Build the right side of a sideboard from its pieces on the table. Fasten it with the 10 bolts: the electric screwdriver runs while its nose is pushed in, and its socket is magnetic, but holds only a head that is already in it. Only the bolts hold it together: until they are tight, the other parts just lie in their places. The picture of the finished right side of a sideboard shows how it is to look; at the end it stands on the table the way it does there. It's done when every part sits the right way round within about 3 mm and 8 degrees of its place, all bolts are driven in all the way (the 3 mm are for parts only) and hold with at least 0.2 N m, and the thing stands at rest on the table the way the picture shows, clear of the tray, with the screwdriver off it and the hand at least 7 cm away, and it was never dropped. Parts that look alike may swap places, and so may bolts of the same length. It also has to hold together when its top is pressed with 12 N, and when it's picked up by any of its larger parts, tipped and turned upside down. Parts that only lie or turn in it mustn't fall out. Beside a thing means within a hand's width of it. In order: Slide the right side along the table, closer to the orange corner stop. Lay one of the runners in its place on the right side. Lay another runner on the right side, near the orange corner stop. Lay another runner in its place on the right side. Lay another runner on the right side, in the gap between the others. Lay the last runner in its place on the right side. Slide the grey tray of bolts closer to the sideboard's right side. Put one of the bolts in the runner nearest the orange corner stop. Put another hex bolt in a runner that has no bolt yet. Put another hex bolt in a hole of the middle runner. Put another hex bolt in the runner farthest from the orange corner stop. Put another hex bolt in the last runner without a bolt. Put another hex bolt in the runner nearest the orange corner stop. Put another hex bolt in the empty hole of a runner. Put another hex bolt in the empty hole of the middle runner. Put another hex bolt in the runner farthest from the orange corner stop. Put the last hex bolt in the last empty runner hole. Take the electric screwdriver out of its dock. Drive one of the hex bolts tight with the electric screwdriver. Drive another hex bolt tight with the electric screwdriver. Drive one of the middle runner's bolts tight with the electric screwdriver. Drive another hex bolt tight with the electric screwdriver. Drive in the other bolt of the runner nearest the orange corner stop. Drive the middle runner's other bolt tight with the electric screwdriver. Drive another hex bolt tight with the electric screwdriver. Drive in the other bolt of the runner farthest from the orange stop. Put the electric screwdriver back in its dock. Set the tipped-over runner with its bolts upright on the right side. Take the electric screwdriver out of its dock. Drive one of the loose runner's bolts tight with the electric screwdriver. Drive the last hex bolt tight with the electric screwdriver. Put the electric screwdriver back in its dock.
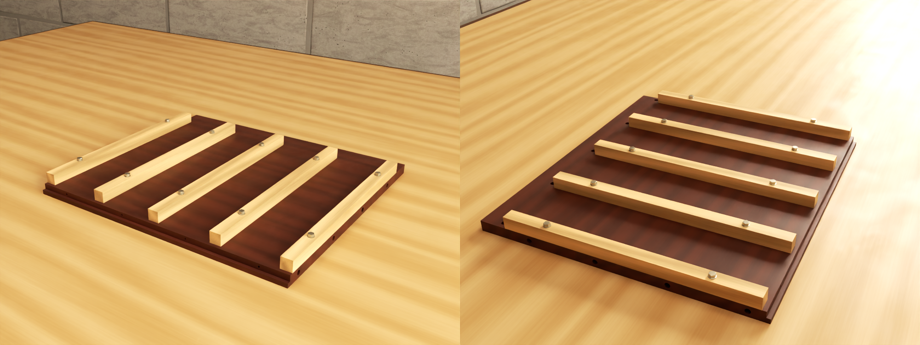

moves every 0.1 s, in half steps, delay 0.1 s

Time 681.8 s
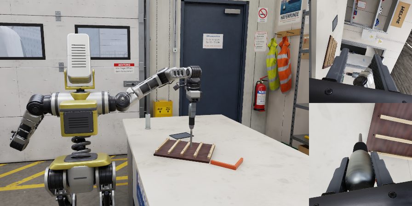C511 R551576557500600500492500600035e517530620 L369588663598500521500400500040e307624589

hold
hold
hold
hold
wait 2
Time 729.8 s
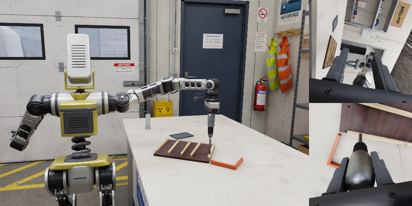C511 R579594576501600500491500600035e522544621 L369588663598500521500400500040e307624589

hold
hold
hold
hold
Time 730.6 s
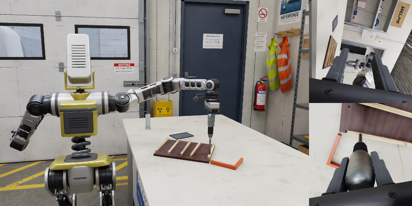C511 R579594576501600500491500600035e522544621 L369588663598500521500400500040e307624589

hold
R500510500
hold
hold
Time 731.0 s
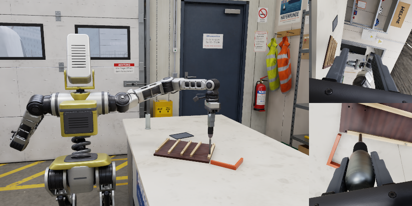C511 R579594576501600500491500600035e522544621 L369588663598500521500400500040e307624589

hold
hold
hold
hold
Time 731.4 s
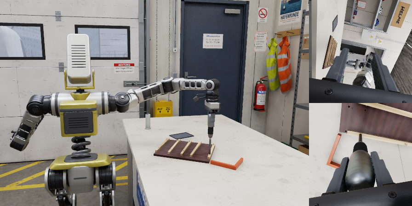C511 R579594576500600500491500600035e522544621 L369588663598500521500400500040e307624589

hold
hold
hold
hold
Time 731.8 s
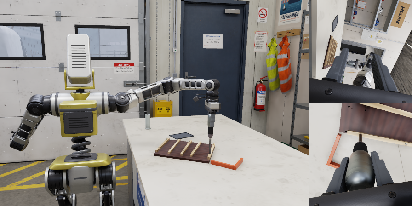C511 R579594576500600500491500600035e522544621 L369588663598500521500400500040e307624589

hold
hold
hold
hold
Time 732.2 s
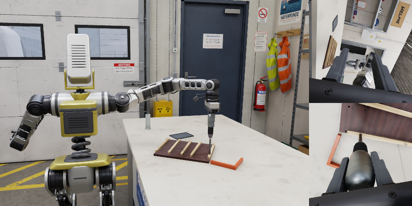C511 R579594576500600500491500600035e522544621 L369588663598500521500400500040e307624589

hold
hold
hold
hold
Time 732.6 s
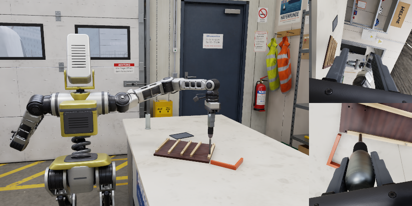C511 R579594576501600500491500600035e522544621 L369588663598500521500400500040e307624589

hold
hold
hold
hold
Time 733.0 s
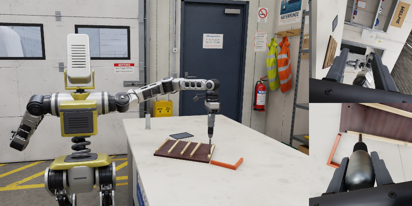C511 R579594576501600500491500600035e522544621 L369588663598500521500400500040e307624589

hold
hold
hold
hold
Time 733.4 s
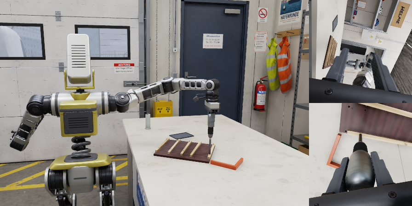C511 R579594576501600500491500600035e522544621 L369588663598500521500400500040e307624589

hold
hold
hold
hold
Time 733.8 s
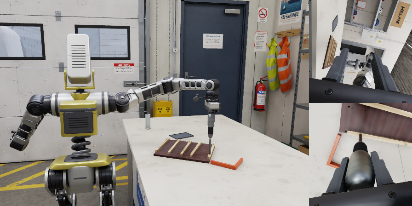C511 R579594576501600500491500600035e522544621 L369588663598500521500400500040e307624589

hold
hold
hold
hold
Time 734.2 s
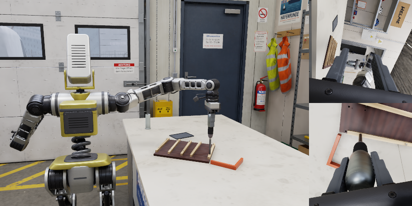C511 R579594576500600500491500600035e522544621 L369588663598500521500400500040e307624589

hold
hold
hold
hold
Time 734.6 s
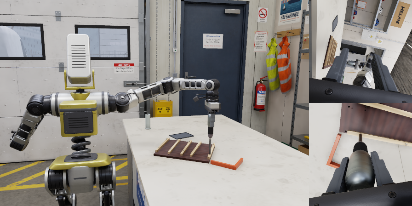C511 R579594576501600500491500600035e522544621 L369588663598500521500400500040e307624589

hold
hold
hold
hold
